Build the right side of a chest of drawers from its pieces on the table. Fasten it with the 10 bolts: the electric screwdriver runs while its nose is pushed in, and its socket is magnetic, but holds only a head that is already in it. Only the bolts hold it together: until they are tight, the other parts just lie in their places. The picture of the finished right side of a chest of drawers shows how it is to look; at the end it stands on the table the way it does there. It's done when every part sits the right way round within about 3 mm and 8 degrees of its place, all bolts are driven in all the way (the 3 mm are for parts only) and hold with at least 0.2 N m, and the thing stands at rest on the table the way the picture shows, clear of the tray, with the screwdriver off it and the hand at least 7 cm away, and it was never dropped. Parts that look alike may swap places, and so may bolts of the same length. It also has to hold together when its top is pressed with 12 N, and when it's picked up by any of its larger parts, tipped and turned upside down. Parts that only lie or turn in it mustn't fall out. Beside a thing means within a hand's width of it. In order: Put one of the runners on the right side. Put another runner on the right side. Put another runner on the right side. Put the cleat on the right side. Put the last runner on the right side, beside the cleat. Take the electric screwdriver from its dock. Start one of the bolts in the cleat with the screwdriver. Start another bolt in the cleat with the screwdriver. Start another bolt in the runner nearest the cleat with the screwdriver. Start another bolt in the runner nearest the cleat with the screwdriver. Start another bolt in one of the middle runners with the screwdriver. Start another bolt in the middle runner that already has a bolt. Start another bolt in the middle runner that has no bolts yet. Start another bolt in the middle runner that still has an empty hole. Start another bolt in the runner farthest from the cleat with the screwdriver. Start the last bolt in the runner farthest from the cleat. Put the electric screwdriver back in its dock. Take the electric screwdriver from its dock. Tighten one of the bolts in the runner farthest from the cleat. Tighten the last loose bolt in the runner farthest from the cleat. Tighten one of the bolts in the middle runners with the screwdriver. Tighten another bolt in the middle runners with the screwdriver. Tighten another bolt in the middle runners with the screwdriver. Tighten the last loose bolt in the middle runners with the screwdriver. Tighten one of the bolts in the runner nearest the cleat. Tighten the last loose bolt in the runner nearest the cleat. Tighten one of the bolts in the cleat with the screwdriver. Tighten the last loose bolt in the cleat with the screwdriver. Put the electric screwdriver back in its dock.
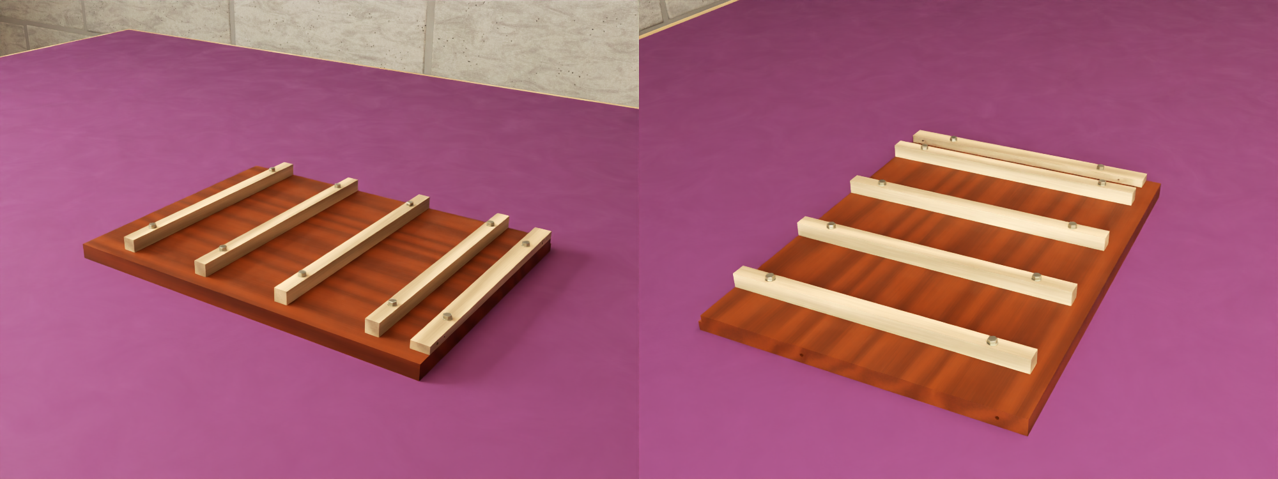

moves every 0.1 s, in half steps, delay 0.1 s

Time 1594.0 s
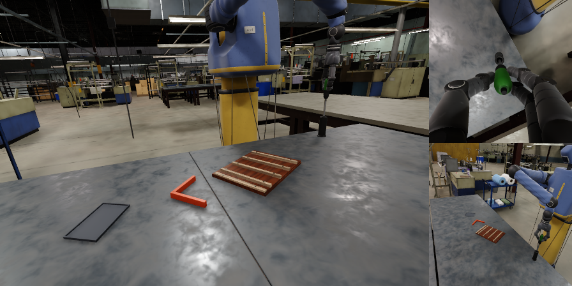C519 R653527536499600504532496595015t500480676i515522678m485513677e571396479

R502562501
R500564500e511544500
R499560502
R499550504
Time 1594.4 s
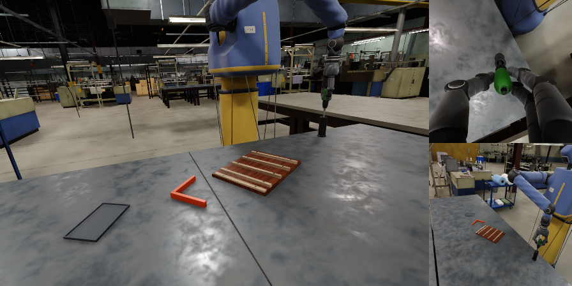C519 R654539535499600504532496595015t500480676i515522678m485513677e573404479

R499538504
R499524502
R501514503
R501504503
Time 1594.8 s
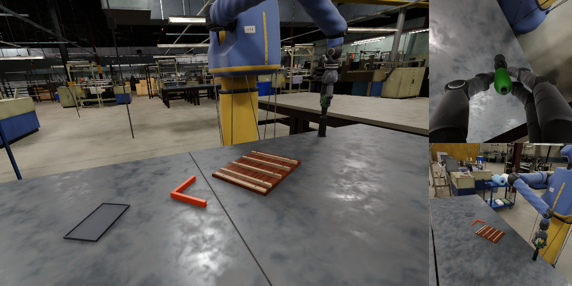C519 R653547536499600504531496595015t500480676i515522678m485513677e574411479

hold
hold
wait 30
R501502503
R501508504
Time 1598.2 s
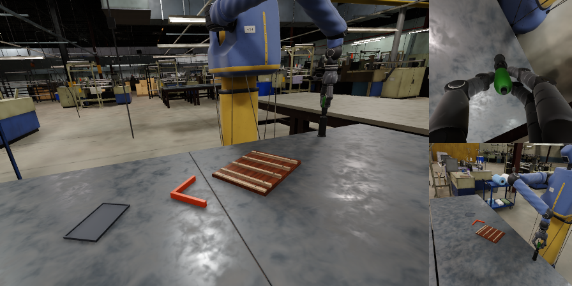C519 R653547536500600504531496595015t500480676i515522678m485513677e574411479

R501512504
R499514504
R499512502
R501508503
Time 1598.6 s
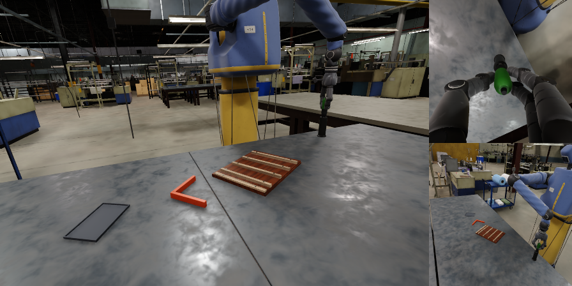C519 R653551536499600504531496595015t500480676i515522678m485513677e575414479

R501504503
R499502502
hold
hold
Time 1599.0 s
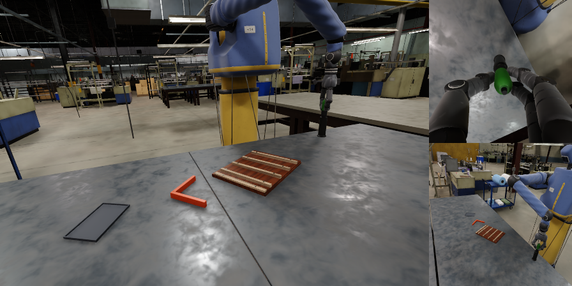C519 R653552536500600504532496595015t500480676i515522678m485513677e575415479

R501498503
hold
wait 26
R499498502t500520492i500477491m500491497
Rt500509497i500490497m500496499
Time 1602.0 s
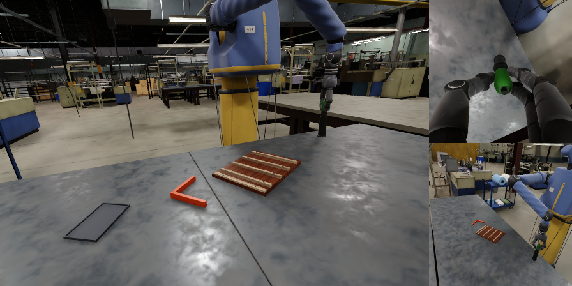C519 R654552536500600504531496595015t500480676i515522678m485513677e575415480

Rt500499500i500501500m500501500
Rt500498500i500502500m500502500
Rt500497500i500503500m500503500
Rt500497500i500503500m500504500
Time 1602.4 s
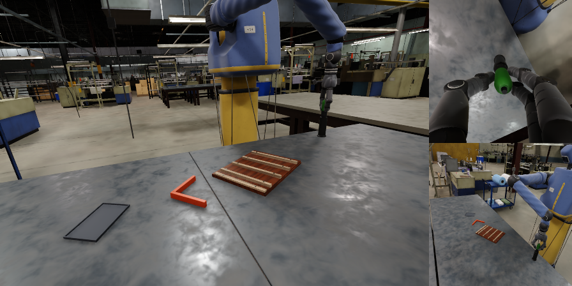C519 R653552536500600504531496595020t500477676i515524678m485515677e575415479

Rt500489500i500510500m500517500
Rt500482500i500518500m500526500
Ri500513499m500521500
hold
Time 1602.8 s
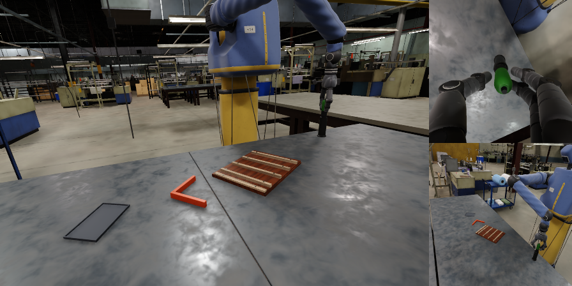C519 R653552536500600504531496595042t500467677i515533679m485529678e575415479

Ri500501500m500503500
hold
R501498503
R501494503
R501486503
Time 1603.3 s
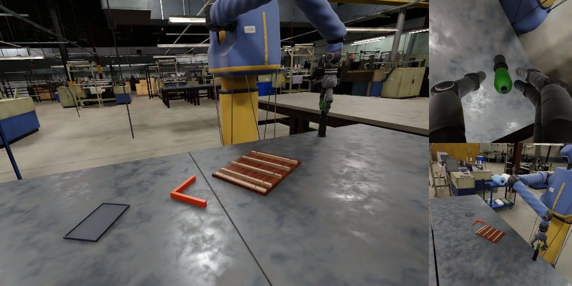C519 R653552536500600504531496595060t500458676i515540678m485540678e575415479

R501474503e498478499
R499462502
R499448504
R499440504
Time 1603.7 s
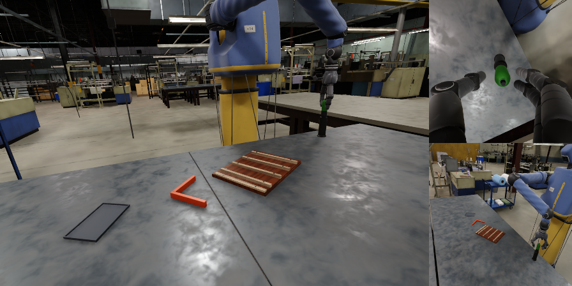C519 R653545536500600504532496595060t500458676i515540678m485540678e574409479

R499434502
R497436501
R499442502e489460500
R501456503
